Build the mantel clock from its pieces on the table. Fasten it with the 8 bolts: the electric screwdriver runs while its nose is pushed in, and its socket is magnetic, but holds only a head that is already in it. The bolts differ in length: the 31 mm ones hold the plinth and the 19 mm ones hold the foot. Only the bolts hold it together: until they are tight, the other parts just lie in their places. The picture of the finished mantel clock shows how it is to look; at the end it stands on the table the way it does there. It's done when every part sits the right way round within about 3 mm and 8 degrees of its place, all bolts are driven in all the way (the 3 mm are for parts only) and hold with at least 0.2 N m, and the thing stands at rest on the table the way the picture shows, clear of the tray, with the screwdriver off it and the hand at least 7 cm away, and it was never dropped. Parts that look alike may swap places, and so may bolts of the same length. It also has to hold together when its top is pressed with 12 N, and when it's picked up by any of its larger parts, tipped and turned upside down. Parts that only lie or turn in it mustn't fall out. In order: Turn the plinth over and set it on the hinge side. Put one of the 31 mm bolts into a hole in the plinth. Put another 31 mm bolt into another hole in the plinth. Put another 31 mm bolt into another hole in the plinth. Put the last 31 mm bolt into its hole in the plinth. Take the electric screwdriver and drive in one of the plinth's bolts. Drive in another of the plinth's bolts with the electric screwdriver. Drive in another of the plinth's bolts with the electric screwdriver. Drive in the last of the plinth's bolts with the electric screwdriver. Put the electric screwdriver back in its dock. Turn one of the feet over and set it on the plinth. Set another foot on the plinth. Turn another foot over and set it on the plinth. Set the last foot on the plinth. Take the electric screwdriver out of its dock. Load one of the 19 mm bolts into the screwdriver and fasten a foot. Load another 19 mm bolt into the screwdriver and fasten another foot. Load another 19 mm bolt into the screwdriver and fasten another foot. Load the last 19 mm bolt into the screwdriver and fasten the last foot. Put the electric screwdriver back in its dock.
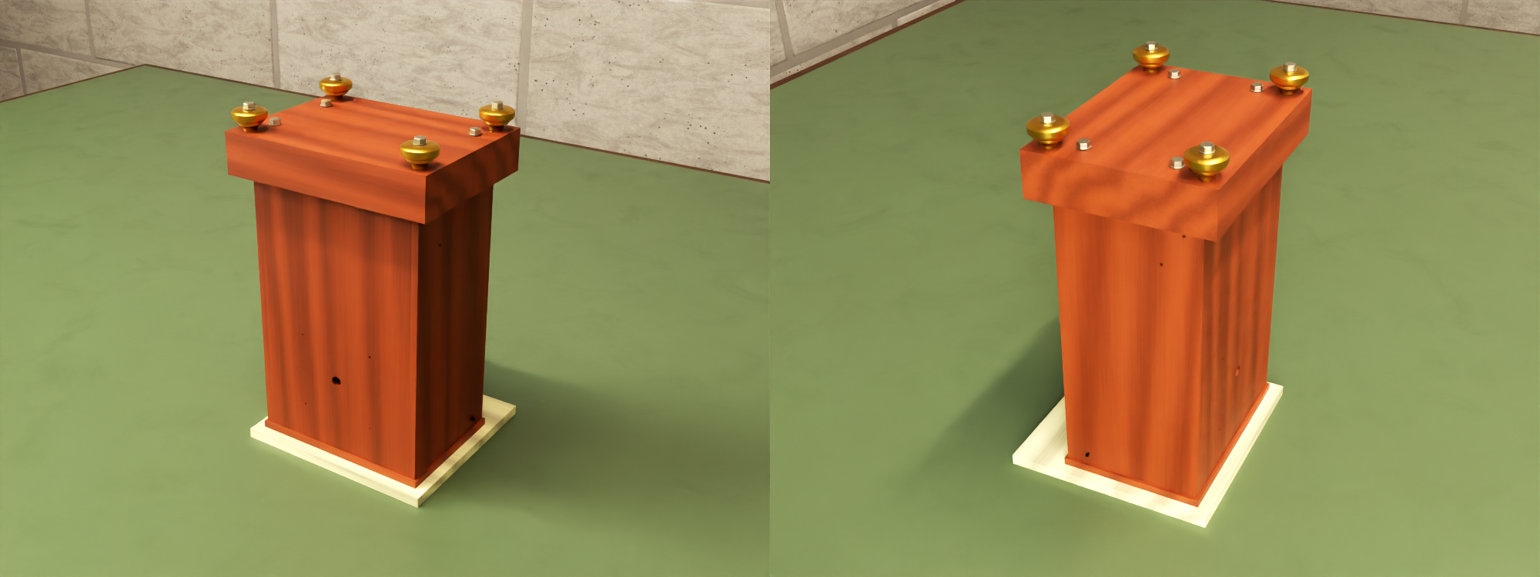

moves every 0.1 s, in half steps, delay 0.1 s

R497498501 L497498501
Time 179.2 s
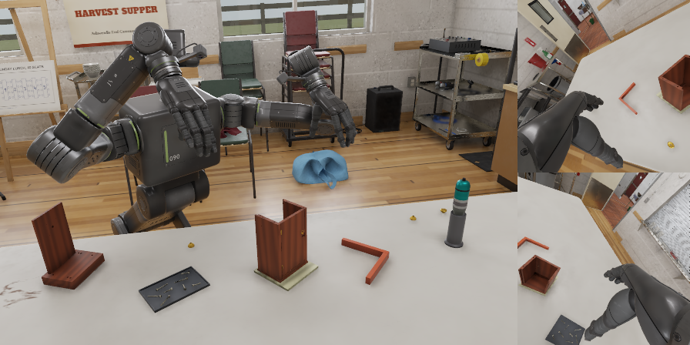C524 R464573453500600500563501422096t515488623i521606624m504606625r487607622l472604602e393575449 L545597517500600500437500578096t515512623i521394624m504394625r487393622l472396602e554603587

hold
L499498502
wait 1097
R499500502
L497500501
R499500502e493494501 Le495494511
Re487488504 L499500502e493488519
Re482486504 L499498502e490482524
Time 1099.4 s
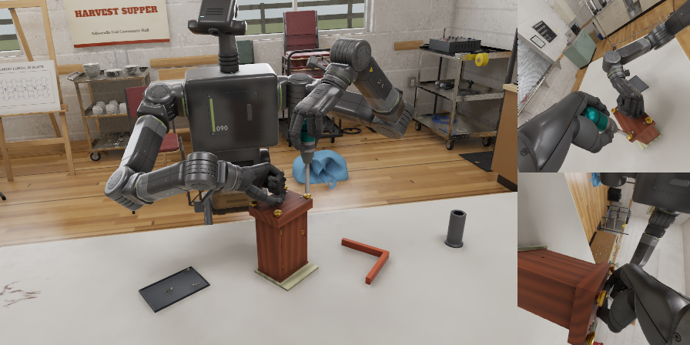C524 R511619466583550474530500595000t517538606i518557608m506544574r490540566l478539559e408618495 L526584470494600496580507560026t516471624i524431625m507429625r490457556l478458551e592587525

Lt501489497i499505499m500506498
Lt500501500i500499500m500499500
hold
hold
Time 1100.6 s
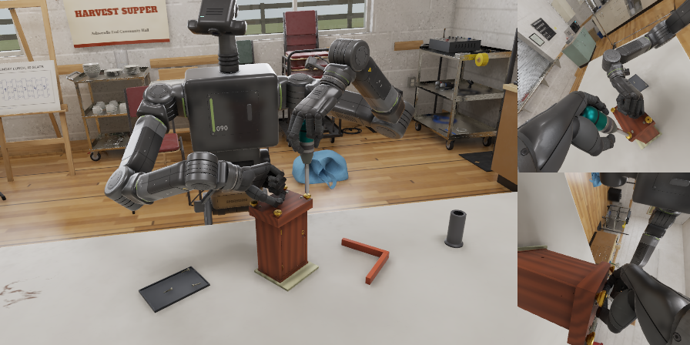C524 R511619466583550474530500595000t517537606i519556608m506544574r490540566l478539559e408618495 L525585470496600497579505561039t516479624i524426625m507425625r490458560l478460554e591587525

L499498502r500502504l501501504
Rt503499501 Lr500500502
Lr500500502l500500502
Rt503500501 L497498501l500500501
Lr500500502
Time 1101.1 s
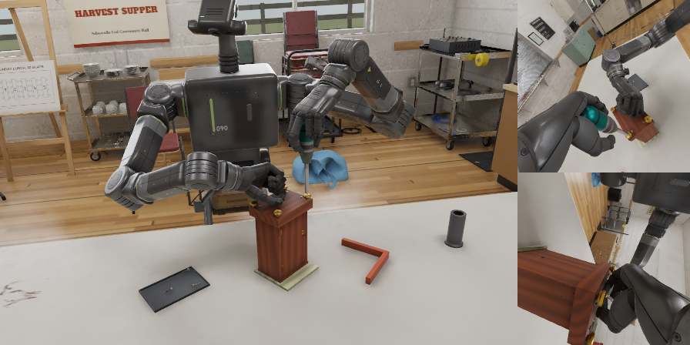C524 R511619466583550474530500595000t517537606i519556608m506544574r490540566l478539559e408618495 L525585470496600497579505561039t515480624i524426625m507425625r490460564l479461559e591587524

Lr500499501
hold
hold
hold
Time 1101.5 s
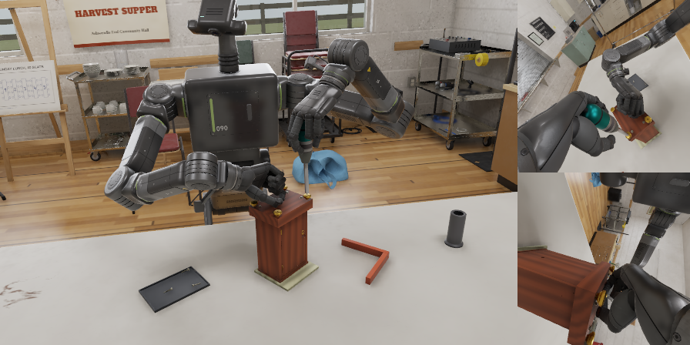C524 R511619466583550474530500595000t517537606i519557608m506544574r490540566l478539559e408618495 L525585470496600497579505561039t515480624i524426625m507425625r490460566l479461559e591587524

hold
hold
hold
hold
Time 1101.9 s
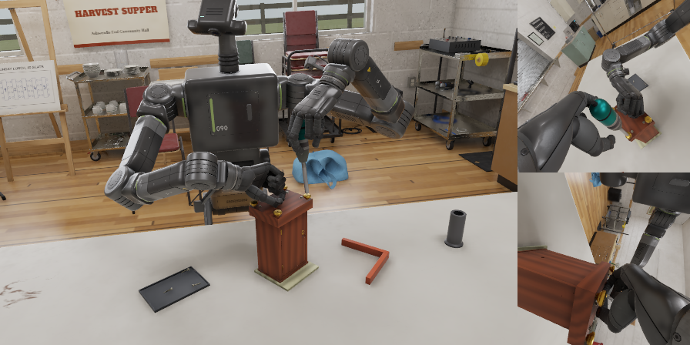C524 R511619466583550474530500595000t517537606i519557608m506544574r490540566l478539559e408618495 L525585470496600497579505561039t515480624i524426625m507425625r490460566l479461559e591587524

hold
hold
L497498501
Ri500501502 L496496498
hold
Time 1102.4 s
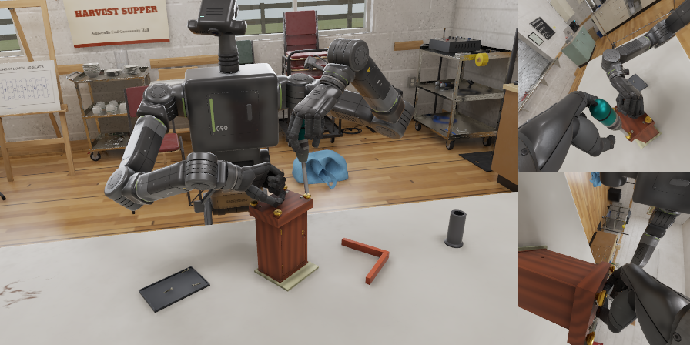C524 R511619466583550474530500595000t517537606i519557608m506544574r490540566l478539559e408618495 L525584470496600497579505561039t515480624i524426625m507425625r490460566l479461559e591587524

Ri499501501
hold
hold
hold
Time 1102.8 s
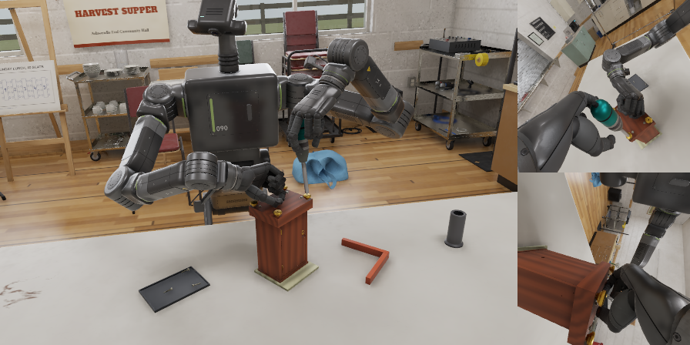C524 R511619466583550474530500595000t517537606i518557608m506544574r490540566l478539559e408618495 L525584470496600497579505561039t515480624i524426625m507425625r490460566l479461559e591587524

Lt500502500i500499500m500499500
hold
Lt500501500i501500500m499500500
Lt500494500i500503500m500503500
Lt501486498i499507499m500507498r500500497l500499498
Rt503500500 Lt501478495i499511498m500510497l501500497
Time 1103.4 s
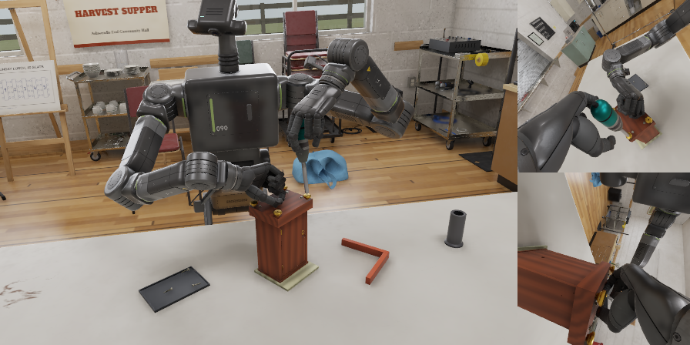C524 R511619466583550474530500595000t517537606i518557608m506544574r490540566l478539559e408618495 L525584470496600497579505561040t515480624i524426625m506425625r490460566l479461559e591587524

Lt501484496m500508498r500500497l501499497
Li500507499m500505499r500500497l501499498
Li499508498r500500497l500500498
Lt503483494i498513496m500506498l500500498
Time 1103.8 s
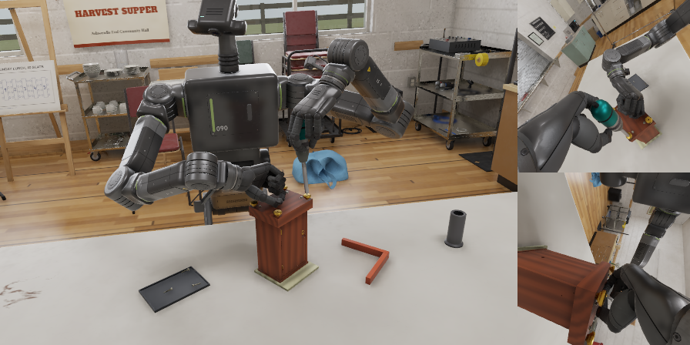C524 R511619466583550474530500595000t517537606i518557608m506544574r490540566l478539559e408618495 L525584470496600497579505561019t515468622i524431625m506436623r490459562l479460556e591587524

Lt503482494i498514496r500500497l500500498
Lt503481493i498516496m499507498l500499498
Lt503482494i498517496m499505499r500499497l500499498
Lt504482493i498519495m500505499l500499498
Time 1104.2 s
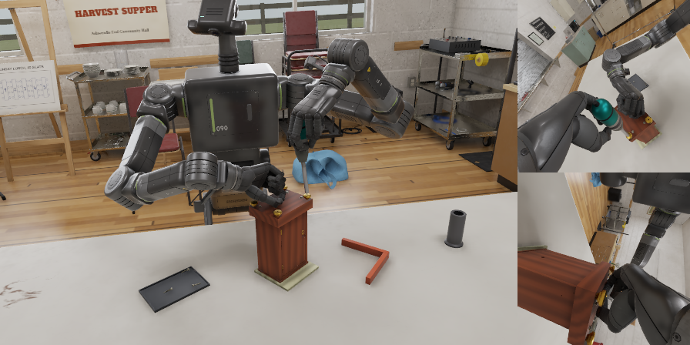C524 R511619466583550474530500595000t517537606i518557608m506544574r490540566l478539559e408618495 L525584470496600497579505561010t514463621i523432625m506442621r490460559l479459553e591587524

Lt502488496i499510498m500504500
Lt501491497i500507499m500505500r500499499l500499499
Ri500501501 Lt501490496i500508498m500505499
Rt504500500 Lt502489496i499510497m500506499r500499499
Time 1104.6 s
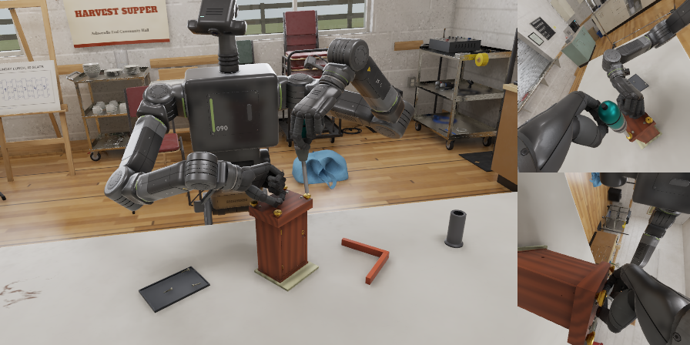C524 R511619466583550474530500595000t517537606i518557608m506544574r490540566l478539559e408618495 L525584470496600497579505561000t516451618i523444623m506446621r490458557l478458551e591587524

Lt502488495i498510497m500506498r499499499
Li498511497m500507498
Rt503500499 Lt501491496i499509497m500504498r500499500
Lt500505502i500500499m500495501r500501502l500501501
Lt498520505i501490501m500487503r500502505l501502504
